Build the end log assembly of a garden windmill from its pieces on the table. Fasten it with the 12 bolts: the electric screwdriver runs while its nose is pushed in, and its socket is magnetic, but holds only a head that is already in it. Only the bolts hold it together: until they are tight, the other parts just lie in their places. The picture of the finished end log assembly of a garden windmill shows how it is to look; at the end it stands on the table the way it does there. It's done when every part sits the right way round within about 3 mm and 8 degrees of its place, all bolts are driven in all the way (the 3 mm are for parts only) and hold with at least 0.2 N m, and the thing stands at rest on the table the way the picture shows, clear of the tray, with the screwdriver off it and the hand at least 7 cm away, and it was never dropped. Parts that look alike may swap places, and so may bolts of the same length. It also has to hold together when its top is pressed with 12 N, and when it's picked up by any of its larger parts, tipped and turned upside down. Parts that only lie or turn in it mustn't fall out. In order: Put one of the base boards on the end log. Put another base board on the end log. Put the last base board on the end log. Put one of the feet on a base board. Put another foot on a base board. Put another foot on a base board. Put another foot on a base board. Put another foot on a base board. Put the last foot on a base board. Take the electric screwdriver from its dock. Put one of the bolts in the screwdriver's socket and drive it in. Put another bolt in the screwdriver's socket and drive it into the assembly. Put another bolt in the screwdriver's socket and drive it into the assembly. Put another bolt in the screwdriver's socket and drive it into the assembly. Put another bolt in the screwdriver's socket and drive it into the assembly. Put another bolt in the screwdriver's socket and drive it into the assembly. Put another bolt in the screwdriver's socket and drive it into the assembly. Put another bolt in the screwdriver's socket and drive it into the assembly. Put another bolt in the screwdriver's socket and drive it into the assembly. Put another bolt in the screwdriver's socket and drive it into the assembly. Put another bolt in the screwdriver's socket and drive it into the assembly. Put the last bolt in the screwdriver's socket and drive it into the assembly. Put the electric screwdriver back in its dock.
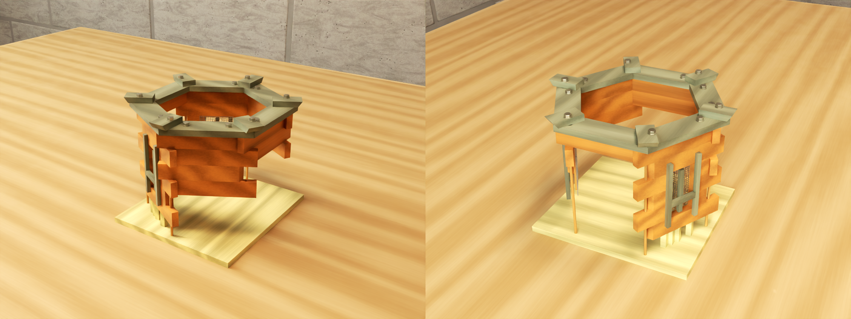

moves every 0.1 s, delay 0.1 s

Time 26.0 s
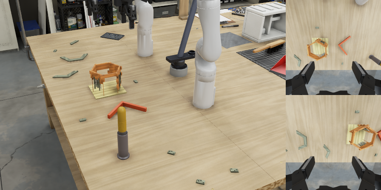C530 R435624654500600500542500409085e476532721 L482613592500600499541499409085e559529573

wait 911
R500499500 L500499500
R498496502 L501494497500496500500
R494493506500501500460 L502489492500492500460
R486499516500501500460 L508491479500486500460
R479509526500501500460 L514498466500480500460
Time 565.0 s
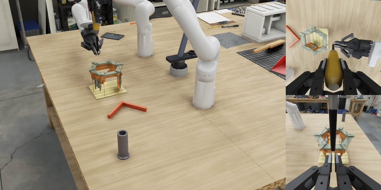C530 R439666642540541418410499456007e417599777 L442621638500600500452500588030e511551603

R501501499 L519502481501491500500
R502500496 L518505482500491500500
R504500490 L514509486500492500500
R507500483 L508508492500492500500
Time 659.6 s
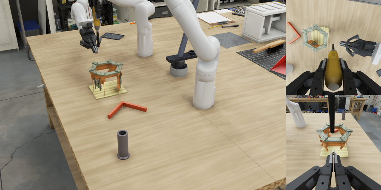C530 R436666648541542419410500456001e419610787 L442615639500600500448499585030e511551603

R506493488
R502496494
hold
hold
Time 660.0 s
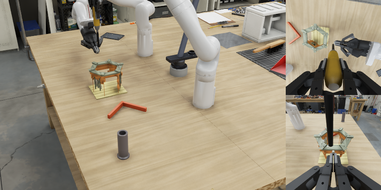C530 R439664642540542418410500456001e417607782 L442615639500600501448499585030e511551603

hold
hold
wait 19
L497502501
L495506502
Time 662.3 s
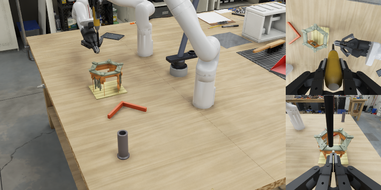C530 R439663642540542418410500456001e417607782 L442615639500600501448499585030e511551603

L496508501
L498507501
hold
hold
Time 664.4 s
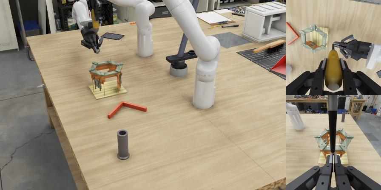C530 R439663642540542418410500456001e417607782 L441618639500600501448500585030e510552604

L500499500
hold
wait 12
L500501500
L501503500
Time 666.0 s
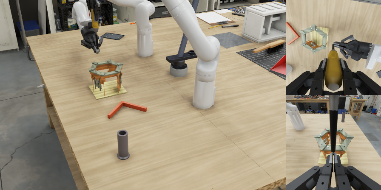C530 R439664642540542418410500456001e417607782 L441618639501600501448500585030e509553604

L501503500
L501501501
L500500501
hold
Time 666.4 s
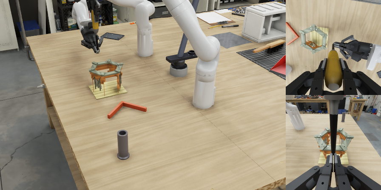C530 R439664642540542418410500456001e417607782 L441619639500600501448500585030e510552604

hold
R500499500
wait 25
R500500500500500500514
R500500500500500500503
R500501500
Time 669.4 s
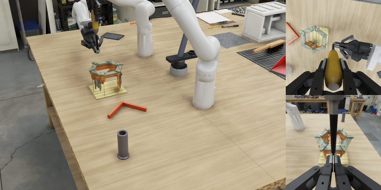C530 R439664642540542418410500456001e417607782 L441619639500600500448500585030e510552604

R500503500
R500506500 L501498499
R501507500 L505498496500498500500
R501505500 L511498492500496501500
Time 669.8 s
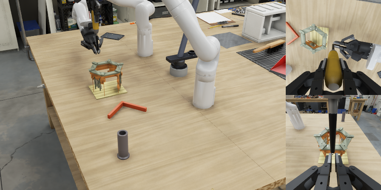C530 R439665642540542418410500456008e416608782 L441620639501600500448500585030e510552604

R501503500 L521497486500496500500
R500501499 L529496481500496500500
R502500496 L535497476500496500500
R505500490 L538500475500496500500
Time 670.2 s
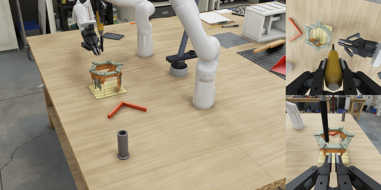C530 R439666641540542418410500456008e416609781 L449619634500600500443500582030e519545599

R509501483 L535504478500496500500
R511501479 L528507483500496500500
R512500478 L520510488500497500500
R511499479 L514510491500497500500
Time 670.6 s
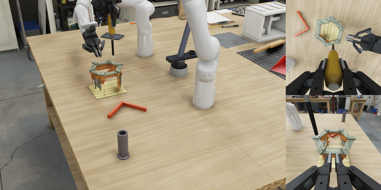C530 R442666635540542418410500456008e412608775 L463621625500600501438499579030e535536591

R508501483 L509508495499496500500
R505503489 L504505497499496500500
R502503495
R501502499
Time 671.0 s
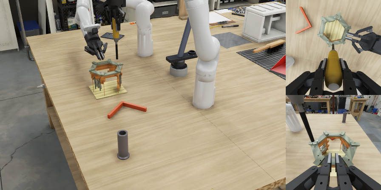C530 R446667628540542418410500456008e409607767 L467625622499600500435499576030e539534589

R500501500
hold
hold
hold
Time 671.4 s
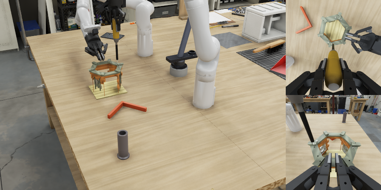C530 R446668627540542418410500456008e408608767 L467625622499600500434499575030e539534590

hold
hold
hold
hold
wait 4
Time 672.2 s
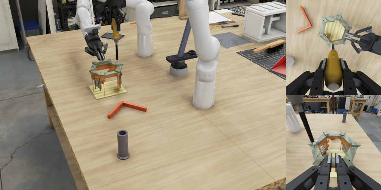C530 R446668627540542418410500456008e408608767 L467625622499600500434499575030e539534590

hold
hold
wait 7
L501500500
L501500500500500501500
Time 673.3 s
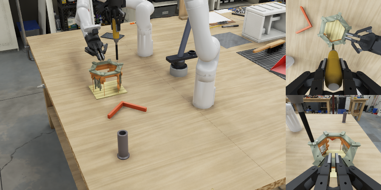C530 R446668627540542418410500456008e408608767 L467625622499600500434499575030e539534590

L501501501
L501502501
L501504500
L500503499
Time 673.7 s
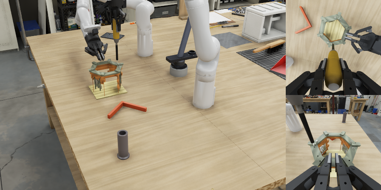C530 R446668627540542418410500456008e408608767 L468626622498600500434499575030e539534589

L499502500
hold
L500500500
hold
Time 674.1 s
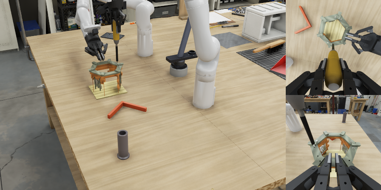C530 R446668627540542418410500456008e408608767 L467628622498600500434499575030e539534590

hold
hold
hold
hold
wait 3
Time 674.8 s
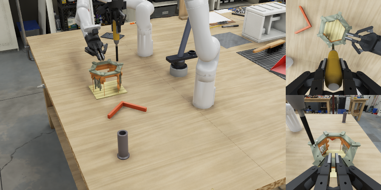C530 R446668627540542418410500456008e408608767 L467627622498600500434499575030e539534589

hold
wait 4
L500500500
L500500500500500499500
hold
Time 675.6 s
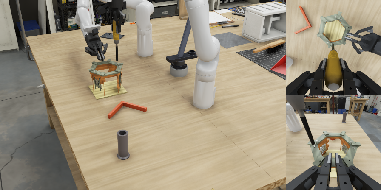C530 R446668627540542418410500456008e408608767 L467628622498600500434499575030e539534590

hold
hold
hold
hold
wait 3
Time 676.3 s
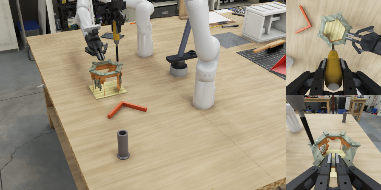C530 R446668627540542418410500456008e408608767 L467628622499600500434499575030e538534590

hold
hold
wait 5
L499500500
hold
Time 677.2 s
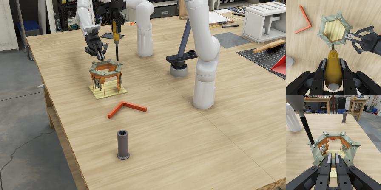C530 R446668627540542418410500456008e408608767 L467628622499600500434499575030e538534590

hold
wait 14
L500500500
L500502500
L501503500
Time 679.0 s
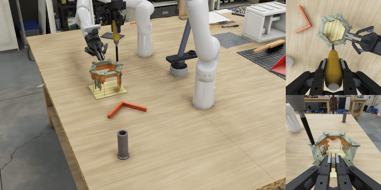C530 R446668627540542418410500456008e408608767 L467628622499600500434499575030e538534590

hold
hold
hold
L500500500
